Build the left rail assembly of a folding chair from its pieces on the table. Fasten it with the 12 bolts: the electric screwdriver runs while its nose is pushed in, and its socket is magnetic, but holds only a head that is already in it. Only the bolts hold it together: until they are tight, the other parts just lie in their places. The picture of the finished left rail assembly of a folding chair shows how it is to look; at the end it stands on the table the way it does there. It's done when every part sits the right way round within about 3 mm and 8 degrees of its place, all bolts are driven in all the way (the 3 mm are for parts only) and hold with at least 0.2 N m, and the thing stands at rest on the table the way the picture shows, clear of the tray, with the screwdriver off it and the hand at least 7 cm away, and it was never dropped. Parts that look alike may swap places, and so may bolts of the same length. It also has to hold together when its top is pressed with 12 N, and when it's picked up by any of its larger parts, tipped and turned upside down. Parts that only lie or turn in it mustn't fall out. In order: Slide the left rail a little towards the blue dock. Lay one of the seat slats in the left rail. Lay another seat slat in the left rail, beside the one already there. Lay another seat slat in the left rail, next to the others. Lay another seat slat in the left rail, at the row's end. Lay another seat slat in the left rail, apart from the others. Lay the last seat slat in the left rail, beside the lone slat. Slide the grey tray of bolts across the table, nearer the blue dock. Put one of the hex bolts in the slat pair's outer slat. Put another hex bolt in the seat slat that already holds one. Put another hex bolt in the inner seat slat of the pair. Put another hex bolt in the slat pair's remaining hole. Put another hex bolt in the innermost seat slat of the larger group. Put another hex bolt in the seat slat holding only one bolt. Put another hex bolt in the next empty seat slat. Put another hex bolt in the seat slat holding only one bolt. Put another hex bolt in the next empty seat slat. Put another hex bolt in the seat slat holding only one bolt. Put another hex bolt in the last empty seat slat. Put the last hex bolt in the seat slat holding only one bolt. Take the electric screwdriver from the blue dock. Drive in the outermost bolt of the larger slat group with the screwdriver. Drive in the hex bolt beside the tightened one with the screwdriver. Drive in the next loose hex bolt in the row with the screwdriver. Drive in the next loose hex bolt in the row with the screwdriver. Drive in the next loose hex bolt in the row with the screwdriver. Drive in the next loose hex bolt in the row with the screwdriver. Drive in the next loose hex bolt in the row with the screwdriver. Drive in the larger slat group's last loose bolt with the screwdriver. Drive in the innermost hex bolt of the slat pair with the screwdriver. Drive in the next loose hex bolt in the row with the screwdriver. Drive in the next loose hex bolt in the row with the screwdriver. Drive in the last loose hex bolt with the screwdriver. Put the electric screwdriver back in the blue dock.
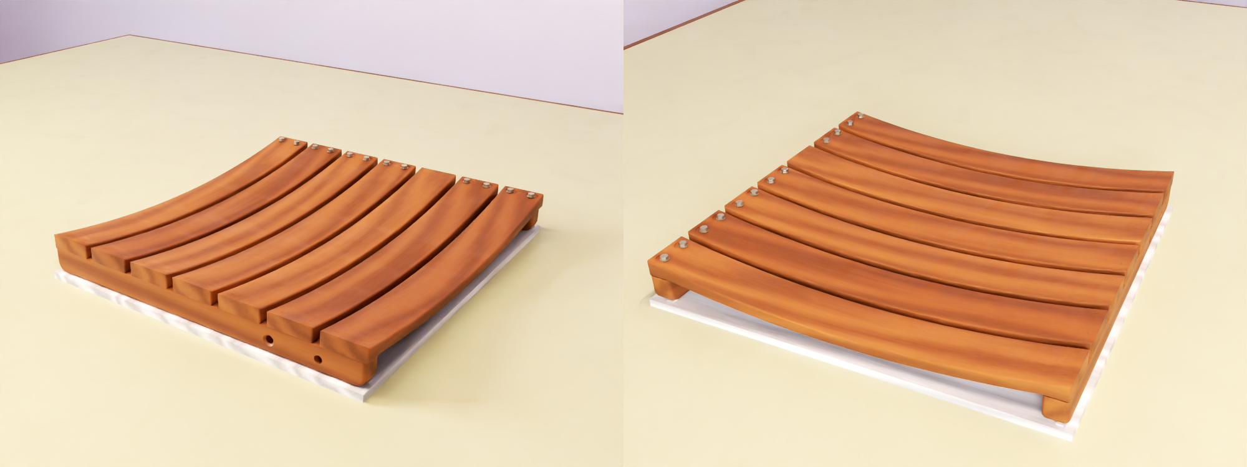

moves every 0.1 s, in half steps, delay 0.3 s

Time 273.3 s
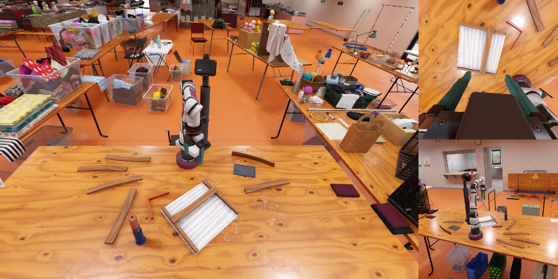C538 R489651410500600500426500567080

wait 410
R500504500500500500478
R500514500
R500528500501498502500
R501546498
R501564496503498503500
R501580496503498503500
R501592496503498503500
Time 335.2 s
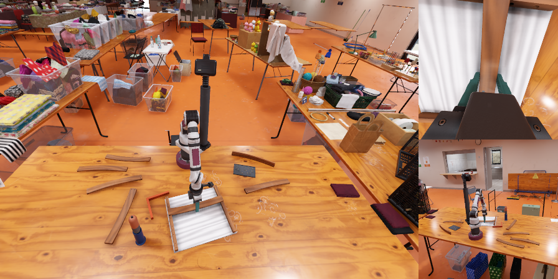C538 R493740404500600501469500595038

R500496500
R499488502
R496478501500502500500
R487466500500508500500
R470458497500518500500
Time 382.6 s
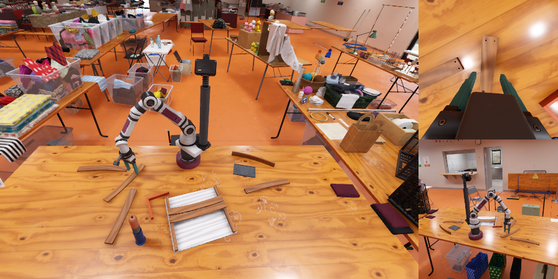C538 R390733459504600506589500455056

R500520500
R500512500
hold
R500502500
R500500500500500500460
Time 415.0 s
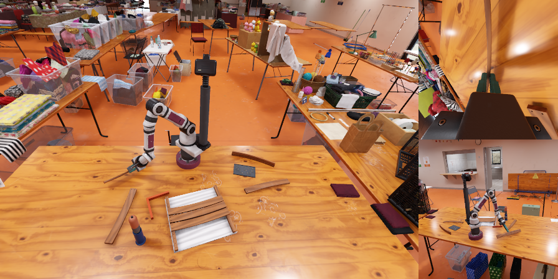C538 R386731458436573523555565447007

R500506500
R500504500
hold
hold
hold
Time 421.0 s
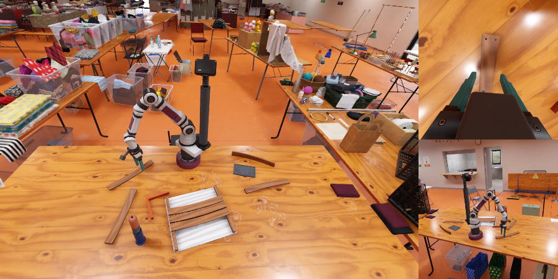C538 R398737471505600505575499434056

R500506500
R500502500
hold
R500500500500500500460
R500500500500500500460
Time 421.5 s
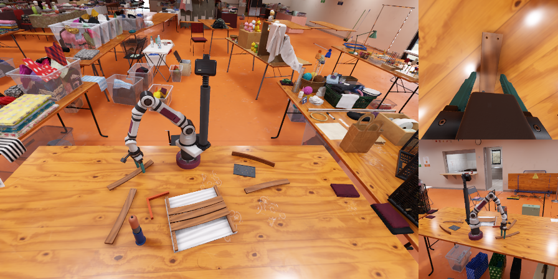C538 R398741472505600505575500434056

R500500500500500500460
R500500500500500500460
R500500500500500500460
hold
hold
hold
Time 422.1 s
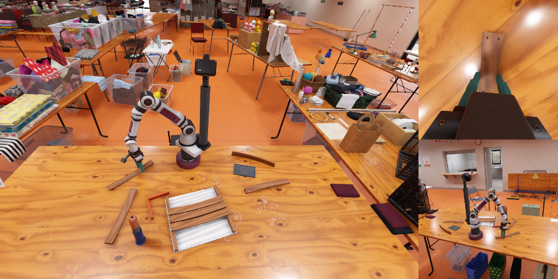C538 R398742472505600505575500434037

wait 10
R500498500
R500494500
R501486498
R501472496500498500500
R503458490500494500500
R507446477500484500500
R517442459500472500500
R525450439501460498500
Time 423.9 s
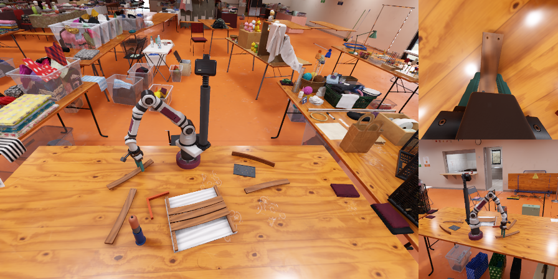C538 R398738471505600505575500434037

R532462422499448498500
R539472407499440498500
R543480400498436499500
R546488399496436499500
R549494400497436497500
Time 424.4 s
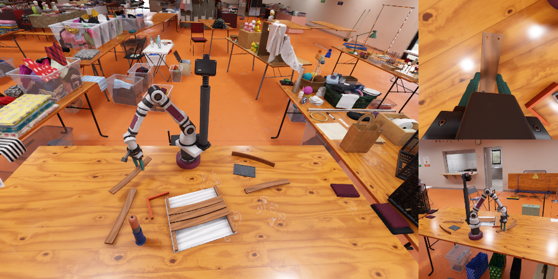C538 R404725457502600508593501464037

R555494404497438497500
R558494405497438497500
R562496406499438498500
R566500407499440498500
R569500412496440499500
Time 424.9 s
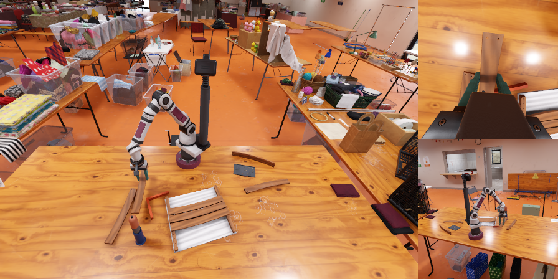C538 R415722433498600508599500515037

R570500415497440497500
R574502414497442497500
R579506413499442498500
R581508414499442498500
R583508419497442497500
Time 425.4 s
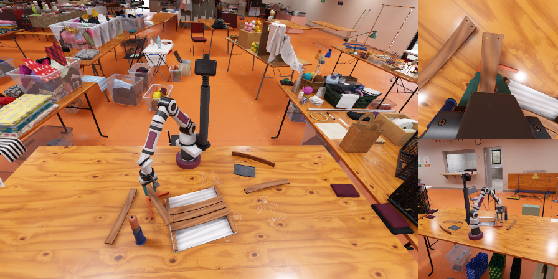C538 R432721410495600507576500565037

R585508421497442497500
R586510424497444497500
R587510426499444498500
R590510431499444498500
R592512432499444498500
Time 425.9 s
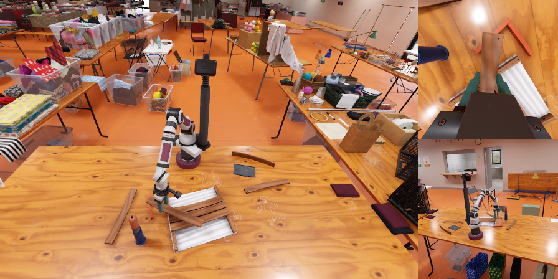C538 R453723389493600504534499594037

R591516436496446499500
R585522442496450499500
R573530453499458498500
R554534468499470498500
R535534481499480498500
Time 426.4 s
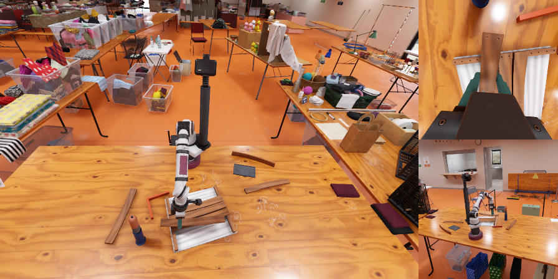C538 R476725372493600500484499599037

R519526491
R507518498
hold
R500502500
hold
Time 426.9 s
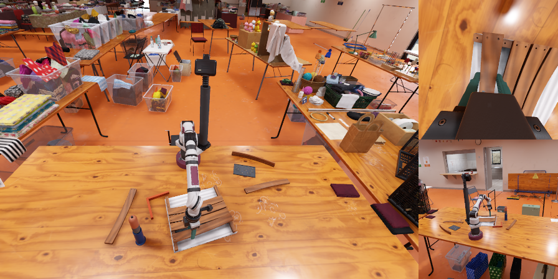C538 R489733364494600498461499592037

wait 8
R500502500
R500506500500498500500
R500510500
R500514500501498498500
R500514500
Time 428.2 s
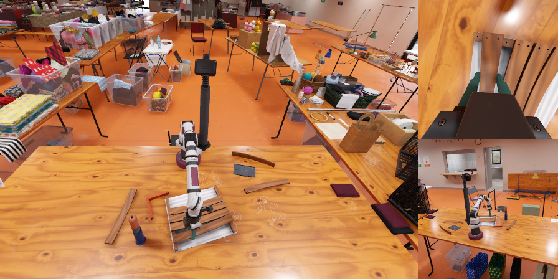C538 R489734364494600498461499592037

R500512500
R500508500
R500504500
R500502500
hold
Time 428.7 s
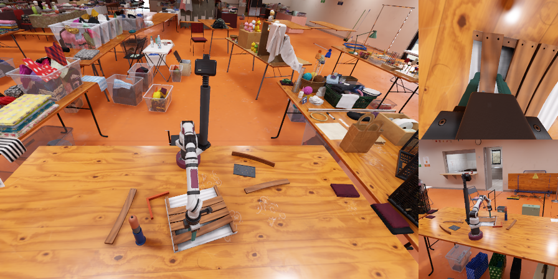C538 R489737364495600498460499592037

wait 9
R500502500500500500514
R500502500500500500513
hold
hold
R500494500
R500484500
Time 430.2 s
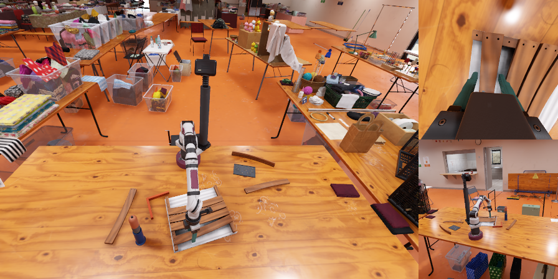C538 R489738364495600498460499591051

R497478495498500501500
R494480486495500503500
R487484469490502505500
R477484447481502509500
R471484430474502511500
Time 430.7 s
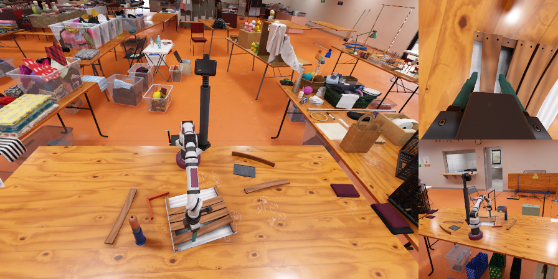C538 R489735364494600497460500592050

R468486425472502510500
R470490434474502511500
R478498456483502507500
R489506476490502505500
R494514492
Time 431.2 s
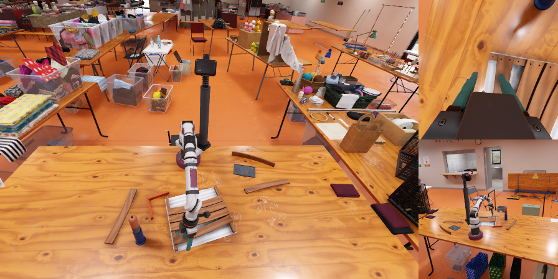C538 R483731350487597481461512591050

R494514505498502501500
R489508515498506499500
R487500521498508499500
R487500523500508500500
R488500517500508500500
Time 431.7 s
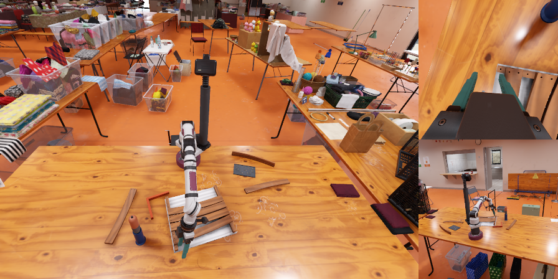C538 R479733345483595474462518591050

R492500512
R496500507
R497500503502502501500
hold
hold
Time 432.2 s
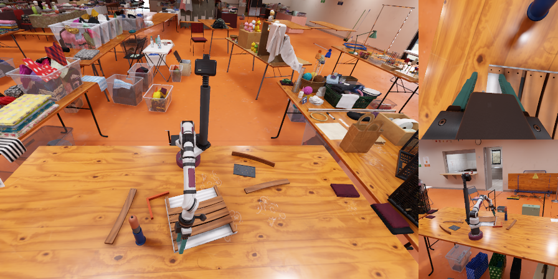C538 R477733349481595474468520593050

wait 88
R501498498
R501494498
R500484500500498500500
R494476506504496501506
R483472522510492503500
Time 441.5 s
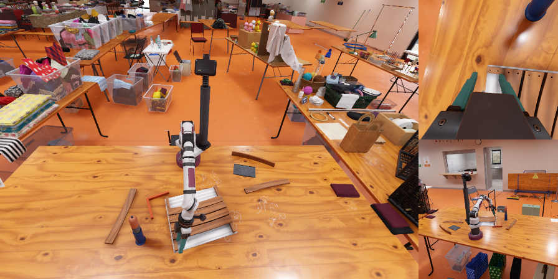C538 R476733350481595474468519593050

R469476541514486502500
R452482561522478503500
R442490574528472504500
R435496583530468503500
R430500585532466499500
